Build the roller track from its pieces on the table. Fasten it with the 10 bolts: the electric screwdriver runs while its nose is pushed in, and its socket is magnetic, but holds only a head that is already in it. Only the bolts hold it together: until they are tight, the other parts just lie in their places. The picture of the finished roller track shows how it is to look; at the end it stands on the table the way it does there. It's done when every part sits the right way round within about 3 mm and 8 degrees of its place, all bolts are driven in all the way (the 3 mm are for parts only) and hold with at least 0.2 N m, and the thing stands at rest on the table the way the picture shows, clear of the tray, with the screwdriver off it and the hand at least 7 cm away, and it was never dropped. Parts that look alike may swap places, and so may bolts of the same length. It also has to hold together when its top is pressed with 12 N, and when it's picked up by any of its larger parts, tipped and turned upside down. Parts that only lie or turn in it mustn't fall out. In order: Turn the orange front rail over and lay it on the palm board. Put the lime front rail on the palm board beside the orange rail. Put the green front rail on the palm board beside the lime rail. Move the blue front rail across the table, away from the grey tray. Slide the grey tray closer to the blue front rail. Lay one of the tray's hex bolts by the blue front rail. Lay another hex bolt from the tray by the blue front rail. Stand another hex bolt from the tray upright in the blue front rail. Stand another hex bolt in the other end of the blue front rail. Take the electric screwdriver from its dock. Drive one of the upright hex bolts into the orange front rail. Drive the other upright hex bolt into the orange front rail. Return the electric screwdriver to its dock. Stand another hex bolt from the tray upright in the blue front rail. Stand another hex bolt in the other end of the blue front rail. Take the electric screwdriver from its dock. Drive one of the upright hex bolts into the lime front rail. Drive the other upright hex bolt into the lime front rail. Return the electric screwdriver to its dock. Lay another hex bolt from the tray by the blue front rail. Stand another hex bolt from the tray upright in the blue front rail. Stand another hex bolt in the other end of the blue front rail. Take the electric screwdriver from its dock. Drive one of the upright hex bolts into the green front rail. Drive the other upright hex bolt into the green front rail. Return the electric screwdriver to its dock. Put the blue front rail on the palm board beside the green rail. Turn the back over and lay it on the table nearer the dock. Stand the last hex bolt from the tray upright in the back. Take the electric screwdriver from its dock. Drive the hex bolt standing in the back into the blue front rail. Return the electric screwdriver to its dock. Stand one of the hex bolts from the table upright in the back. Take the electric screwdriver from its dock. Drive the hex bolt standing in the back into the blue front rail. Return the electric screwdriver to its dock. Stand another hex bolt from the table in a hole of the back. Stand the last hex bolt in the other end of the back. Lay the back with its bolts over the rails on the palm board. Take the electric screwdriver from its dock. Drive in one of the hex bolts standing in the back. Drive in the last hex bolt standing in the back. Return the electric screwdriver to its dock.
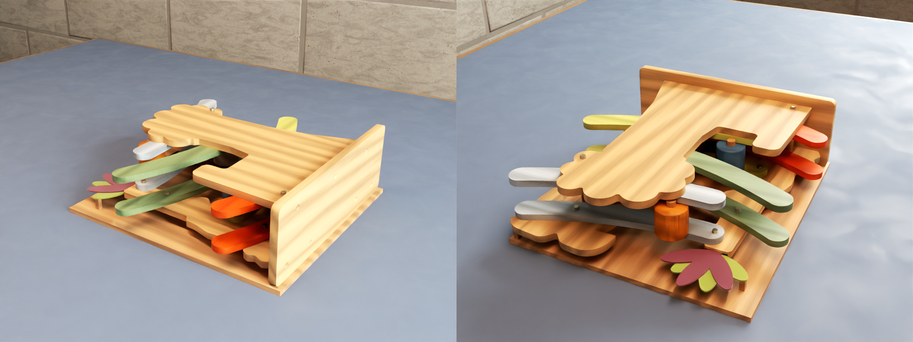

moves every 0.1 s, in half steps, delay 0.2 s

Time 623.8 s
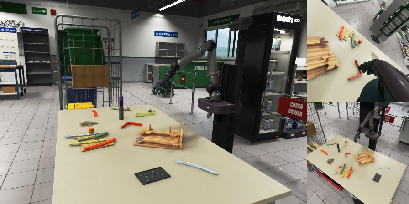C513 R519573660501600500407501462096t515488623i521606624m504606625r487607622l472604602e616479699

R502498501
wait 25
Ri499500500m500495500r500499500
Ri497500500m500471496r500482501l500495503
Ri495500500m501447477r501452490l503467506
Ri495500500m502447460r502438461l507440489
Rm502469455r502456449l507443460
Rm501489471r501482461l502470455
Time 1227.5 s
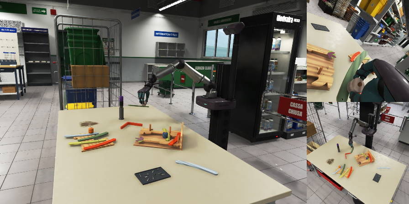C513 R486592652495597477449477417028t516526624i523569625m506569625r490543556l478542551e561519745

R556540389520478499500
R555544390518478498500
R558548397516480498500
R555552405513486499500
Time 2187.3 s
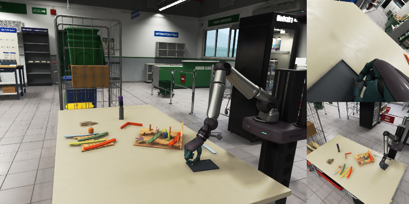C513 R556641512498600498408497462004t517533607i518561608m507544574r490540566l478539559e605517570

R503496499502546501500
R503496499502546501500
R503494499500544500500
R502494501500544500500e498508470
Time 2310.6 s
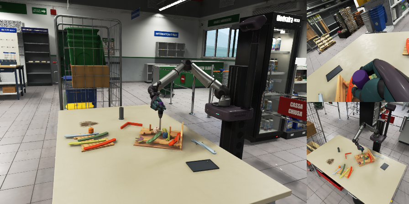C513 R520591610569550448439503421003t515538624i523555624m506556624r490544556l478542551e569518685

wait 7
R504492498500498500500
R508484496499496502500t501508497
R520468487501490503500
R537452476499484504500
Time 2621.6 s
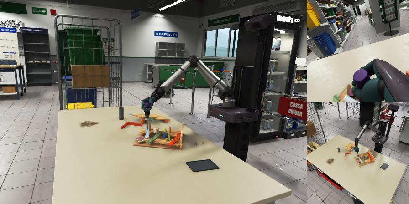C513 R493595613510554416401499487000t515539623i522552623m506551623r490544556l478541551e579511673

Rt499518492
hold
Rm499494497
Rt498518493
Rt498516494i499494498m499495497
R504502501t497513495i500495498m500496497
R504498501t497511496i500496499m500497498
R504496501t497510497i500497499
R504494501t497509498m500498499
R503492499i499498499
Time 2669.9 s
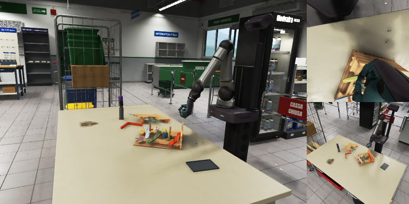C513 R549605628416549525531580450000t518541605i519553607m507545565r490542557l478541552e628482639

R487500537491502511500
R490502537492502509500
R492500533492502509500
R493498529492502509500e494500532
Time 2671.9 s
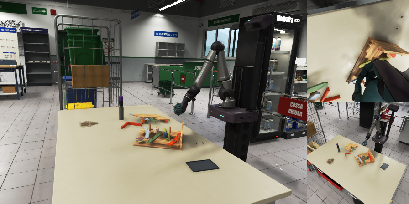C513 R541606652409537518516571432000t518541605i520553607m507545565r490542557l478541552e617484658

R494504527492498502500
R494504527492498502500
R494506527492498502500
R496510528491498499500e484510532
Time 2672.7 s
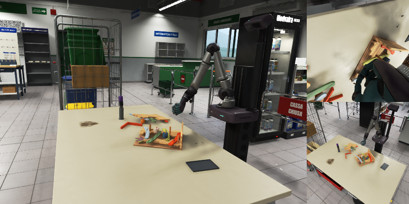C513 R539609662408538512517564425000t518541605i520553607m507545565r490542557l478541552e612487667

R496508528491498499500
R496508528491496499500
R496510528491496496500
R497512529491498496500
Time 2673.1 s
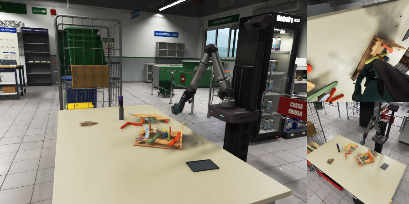C513 R538610666409540509518560422000t518541605i520553607m507545565r490542557l478541552e609489671

R496512531491498496500
R495512530491498496500
R495510530491496496500
R496512528492498495500
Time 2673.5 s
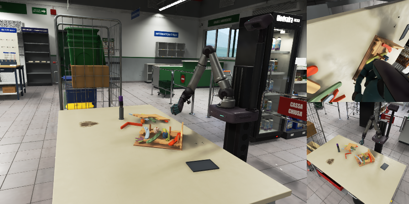C513 R537613671409542505521554419000t518541605i520553607m507545565r490542557l478541552e607492676

R496512528492498495500
R496514531492498495500
R497514529490496493500
R497514529491496492500
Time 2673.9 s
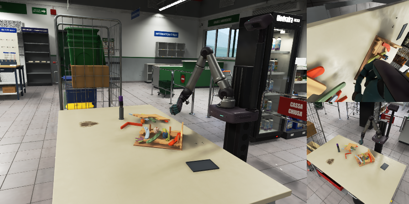C513 R536615676411545501524549416000t518541605i520553607m507545565r490542557l478541552e604494679

R496514528491498492500
R497512527491498492500
R498510521493500493500
hold
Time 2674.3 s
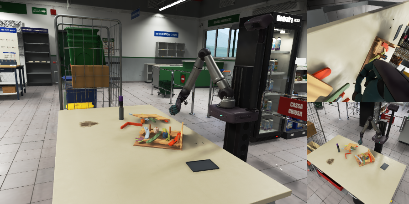C513 R535618681413549497527543414000t518541605i520553607m507545565r490542557l478541552e600498683

R501500503498500499500
hold
hold
hold
R502500501
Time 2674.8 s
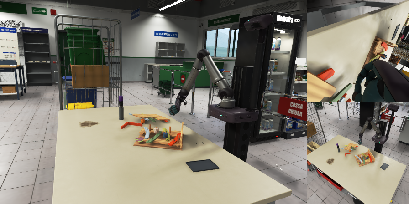C513 R535618682414551496528541413000t518541605i520553607m507545565r490542557l478541552e600498684

R499506509497498498500
R498514521493498493500
R497518529490498489500
R497516534489498488500
R495516533490498486500
R495520533490498486500e481528526
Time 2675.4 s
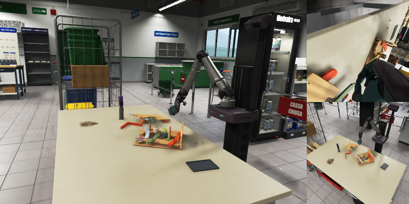C513 R535621685416554493531536412000t518541605i520553607m507545565r490542557l478541552e596502687

R496520531490498486500
R496520531488498485500
R501518532489500483500t500502500
R501518532489500481500
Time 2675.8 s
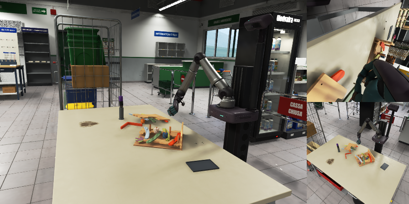C513 R534624690420559489534529411000t518541605i520553607m507545565r490542557l478541552e594506690

R500520533487500480500
R497522534488500478500t500502499
R494522532488500475500
R493522529488502475500
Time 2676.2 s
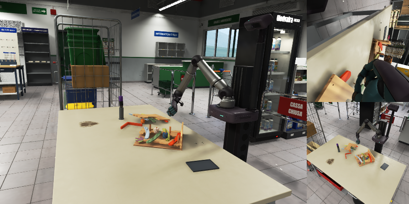C513 R534628696428568483537517409000t518541606i519553607m507545565r490542557l478541552e589513694

R493520524488502475500
R496518521488502478500
R496514517492502483500
R498508511494502487500
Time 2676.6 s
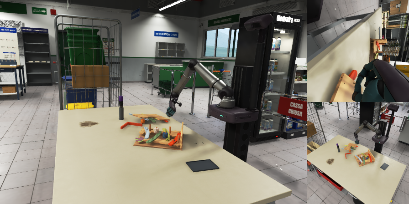C513 R533632701439576478538504408000t518541606i519553607m507545565r490542557l478541552e584520697

hold
hold
hold
hold
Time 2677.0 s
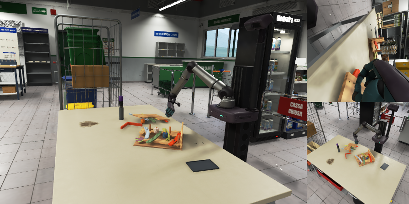C513 R533634703445580476538498407000t518541606i519553607m507545565r490542557l478541552e582523697

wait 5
R503500499499500502500
R503500499497500508500
R506500499496500514500
R506500499491500521500
R508502498490500527500
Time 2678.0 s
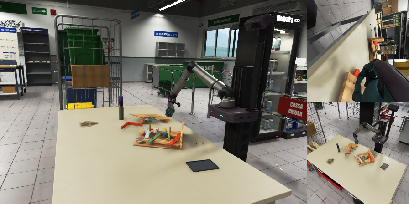C513 R533634703443578475538498407000t518541606i519553607m507545565r490542557l478541552e583523698

R507504500487500530500
R507504500486500532500
R506504499486500532500
R506504499487502530500
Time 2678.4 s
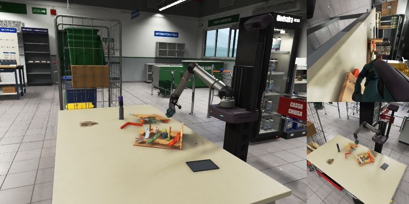C513 R533634703432567471538498408000t518541606i519553607m507545565r490542557l478541552e586526704

R504504498490502527500e521524538
R503502499492500519500
R503500499
hold
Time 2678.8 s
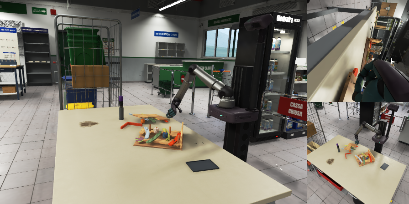C513 R533635703422553467538498407000t518541606i519553607m507545565r490542557l478541552e588529709

hold
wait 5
R503500499499500502500
R503502502497502508500
R507504504496502514500
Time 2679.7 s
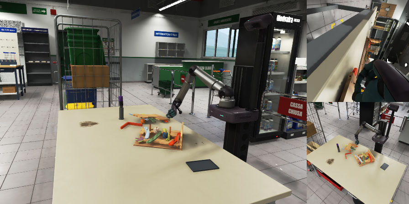C513 R533635703420549466538498408000t518541606i519553607m507545565r490542557l478541552e589531711

R508506503495502516500
R506506502496502514500
R504506498495500511500
R502504497497500508500
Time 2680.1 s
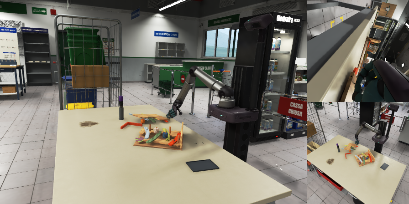C513 R534636703416543466537498407000t518541606i519553607m507545565r490542557l478541552e591534715

hold
R499500497
R499500497499500502500
R499500497498500503500
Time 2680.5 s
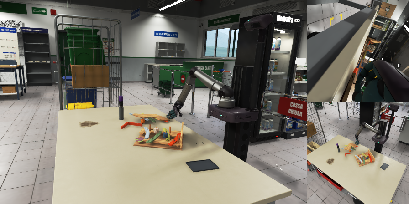C513 R534636703415539465537498407000t518541606i519553607m507545565r490542557l478541552e592535716

R502500497498500506500
R504500498498500506500
R504500498498500506500
R504500498497500505500
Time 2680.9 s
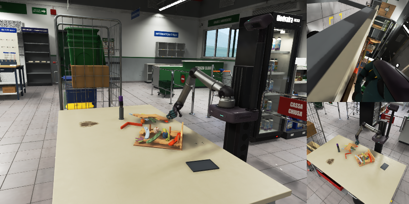C513 R534636703414536465537498407000t518541606i519553607m507545565r490542557l478541552e592536716

R504500498498500506500
R504500498498500506500
R501498498
R500498500
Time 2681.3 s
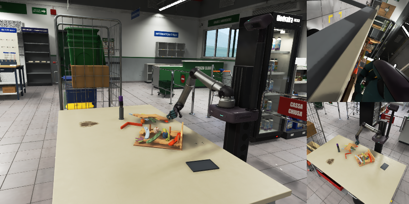C513 R534636703413533464537499407000t518541606i519553607m507545565r490542557l478541552e593538717

R499496502
R497498501
R497498501
hold
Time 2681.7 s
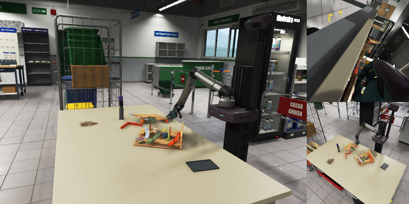C513 R534636703412532464537499407000t518541606i520553607m507545565r490542557l478541552e593538718

hold
R501498498
hold
Rt500503499
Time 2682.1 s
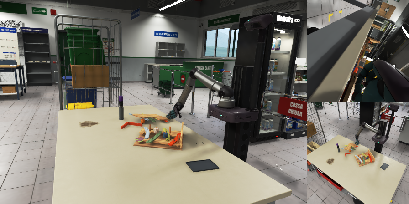C513 R533636703412532464537499407000t518541606i520553607m507545565r490542557l478541552e592538718

hold
hold
hold
hold
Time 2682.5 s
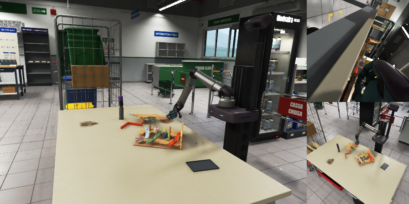C513 R533636703412532464537499407000t518541606i520553607m507545565r490542557l478541552e592538718

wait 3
R503500499499500502500
R503500499496500509500
R504500501493500517500
R504500501491502521500
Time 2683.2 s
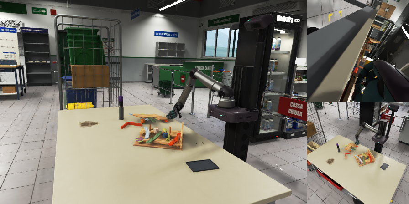C513 R533636703412530464537498407000t518541606i520553607m507545565r490542557l478541552e593539718

R504502501492502519500t500502499i500498499
R504500501t500501500i500499500
Rt500498500i500502500
hold
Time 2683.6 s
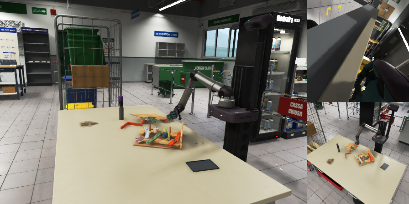C513 R534636703409520464537498407000t518541606i519553607m507545565r490542557l478541552e594542721

hold
Rt500499500m500499504r500500502l500500502
Rt500499500m500499505r500500504
Ri499501501m500500506l501498505
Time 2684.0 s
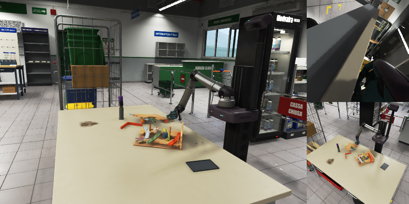C513 R534636703409519464537499407000t518539606i519555607m507545565r490542558l478541552e595543721

Rt500498500i499503501m500500505r500498505
Rt500498500l501499504
Rr500498503
Rr500500502l500500502
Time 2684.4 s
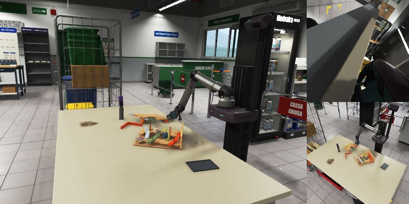C513 R534636703409519464537499407000t518537606i519557608m507544573r490541564l479539558e595543721

Rt500497500i500503500m499500501
hold
Rt500497500
hold
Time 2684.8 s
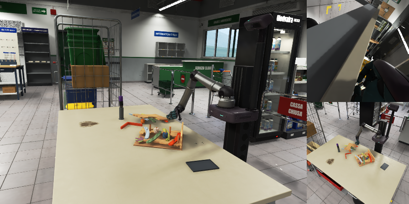C513 R534636703409519464537499407002t518535606i519560608m506544574r490541566l479539560e595543721

R501498498
R501494498
R503488499501498498500
R507478500504500491500
R511468502507500483500i499500500e505448482
R515462503511500472500
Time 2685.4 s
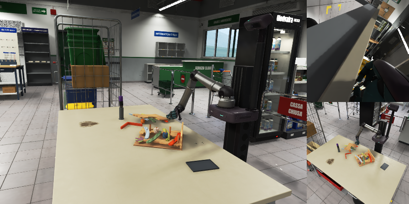C513 R534635703409519463537499407004t518533606i519561608m506544574r490541566l479539560e595541721

R514462504513500470500
R509468501510500473500
R504478501508500481500
R503488499
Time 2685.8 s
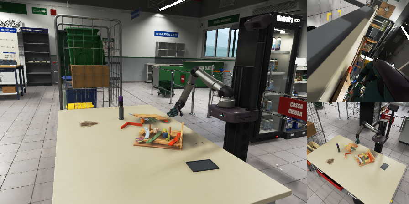C513 R536630704413535465537499407004t518533606i518561608m506544574r490541566l479539560e595530715

hold
hold
R501498498
hold
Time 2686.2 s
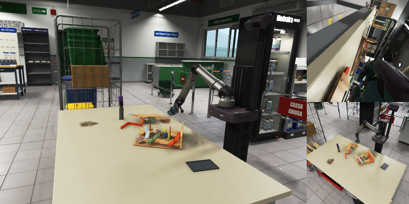C513 R536628704416541466537498407004t518533606i518561608m506544574r490541566l479539560e594527713

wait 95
Rt500498503i500503504m500500502
Rt500490511i498513513m500499514
Rt499473518i501529517m499515536
Rt501462514i502537511m498547547
Rt500468506i505527503m500560534
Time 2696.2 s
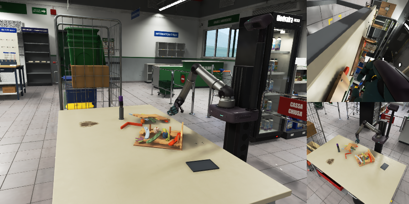C513 R536628704416541466537498407022t518522618i516576622m505544591r490541566l479539560e594527713

Rt498480499i506515499m502541514
Ri504506499m502523501
Rt498496499
hold
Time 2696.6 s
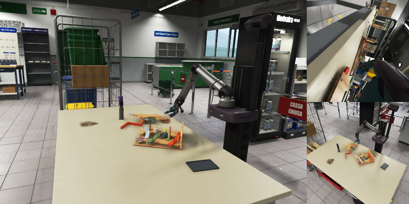C513 R536628704416541466537498407096t516489623i523605625m506600626r490541566l479539560e594527713

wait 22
R501496498498502499500
R498492499495504497500
R493486500487506494500
R488482500479510491500
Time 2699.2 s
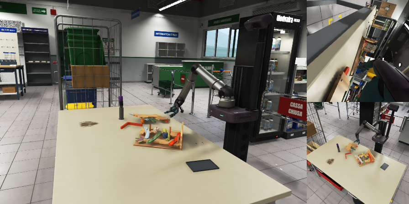C513 R536628704416542466536498407096t515488623i523605625m506606625r490541566l479539560e594527713

R483480501472514489500
R477478499466518487500
R474476500461520486500
R471478497461522486500
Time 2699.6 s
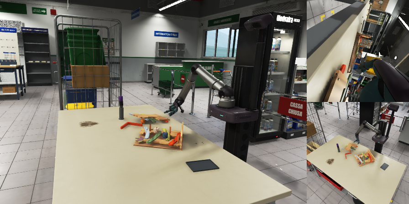C513 R534625704416542466530484406096t515488623i523605625m506606625r490541566l479539560e595529714

R469480499462522485500
R467482500462520485500t500501500i500499500
R466484501462520485500t500505501i500497501m500498500l500500499e505522515
R465486503461520486500t500512503i500494502m500493500r500500497l500500497
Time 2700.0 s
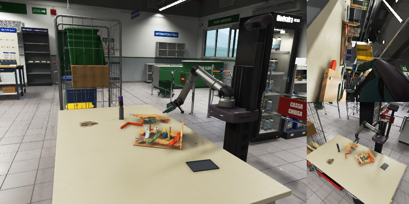C513 R529621704415542467515460410096t515488623i523605625m506606625r490541566l479539560e595532716

R463488502461522486500t500501501i501502500m500498500r500500501l501500500
R461488501462522485500t500499500i501502499m500499500l500500501
R461490501462522485500r500500502
R461490501462520485500t500499500i500500499m500499500
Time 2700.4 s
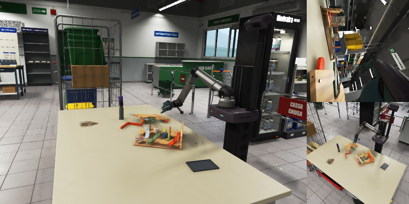C513 R522619705415542468500439420092t515494625i524600626m506602625r490540565l479539558e595536718

R461490501461520486500t500505501i500503499m500498500r500500499
R460488502461520486500t500510502i500502500m500496500r500500497l501501498
R457486503461522486500t500513502i500501500m500495500
R457486503462522485500t500508501m500497500r500500497l501501497
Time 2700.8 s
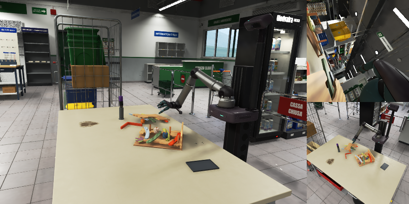C513 R515618705415542468485423437091t515494625i523598627m506601625r490541566l478539559e595538719

R456488502462520485500t500506501i500498501m500497501r500500497
R456488502462520485500t500501500i500499500m500499500l500500498
R455488504462520485500t500502500i500498500m500498500r500500497l500500498e502508504
R455488506462522485500t500500499r500500497l500500498
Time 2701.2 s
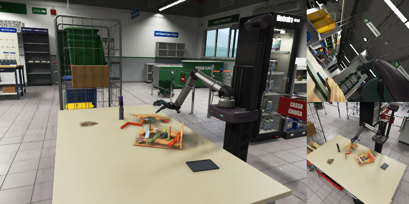C513 R507616706415543469471413459077t515506627i523598627m506597626r490541562l479540556e594540719

R455486506462520485500t500503499i500498500m500497500l500500498
R455484506462520485500t500501499m500498500r500501497l500501498
R453484505462520485500t500504500i500497500m500497500l500501498
R453484505461522486500t500502500m500497500r499501498l500501498
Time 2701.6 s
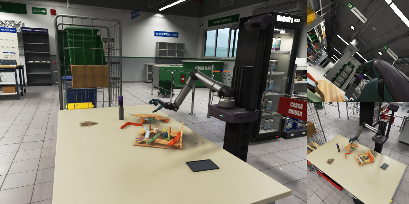C513 R499614707415543469460410484072t515508626i523595627m506594626r491540559l479540554e594541719

R452484507462522485500t500505500i500496500m500496500r499501499
R452482507462520485500t500501499i500498499r499501499l500501499
R452482507462520485500t500504499i500497499m500497499r500501499
R453482505462520485500t500502499i500498499m500497499r500501499
